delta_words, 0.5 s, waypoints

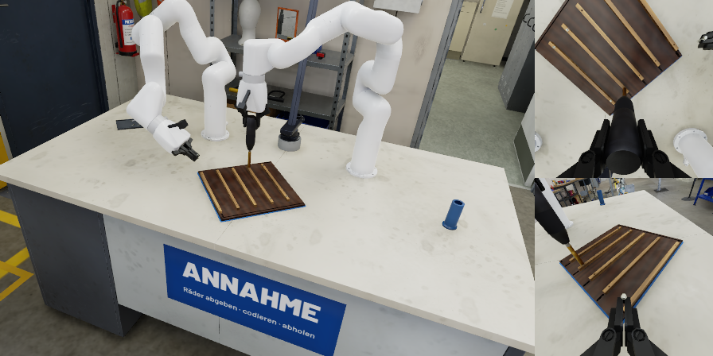R -222 716 1292, 80 51 -31, -44 15 -89, 2. L -13 593 1344, 1 100 -2, -93 1 36, 35. Camera 805, 4 52 85, 100 -7 0

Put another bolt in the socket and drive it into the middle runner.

R right 48 down 17 near 29 tipnear 9 ccw 5 tipleft 1 close 2 L right 1 down 5 away 1 tipaway 0 close 35
